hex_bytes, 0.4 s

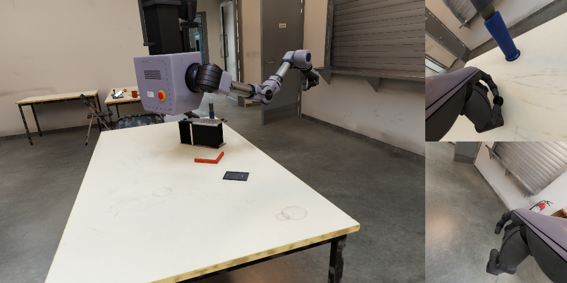R 531 279 1580, 0 100 1, 70 0 72, 20, tips 15 22 108, 23 71 109, 5 43 74, -11 40 66, -27 37 59. L -183 593 2106, 0 100 0, -70 0 -72, 8, tips 15 -29 109, 22 -59 110, 5 -45 63, -12 -43 56, -28 -40 51. Base. Camera 591, -2 33 94, 100 7 0

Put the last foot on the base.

8018037DF800800800CAD8008008008008008008008008008008008008008008008028077DE800800800FFF8008008007FF8067EF8008008008008008007FD7F37F4800800800
